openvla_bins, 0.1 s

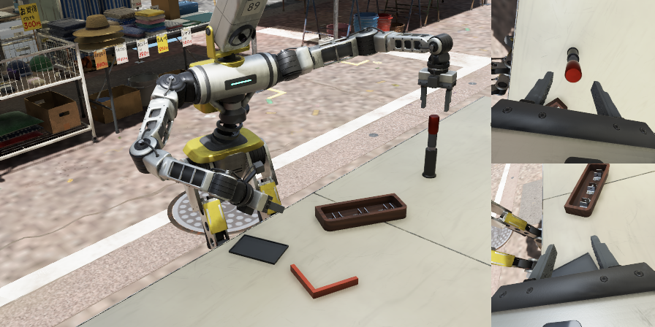R 71 116 1548, 61 28 74, 69 27 -67, 60. L 632 -192 1846, 8 89 45, 80 21 -56, 66. Base. Camera 930, -6 -90 -43

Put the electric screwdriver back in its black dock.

done
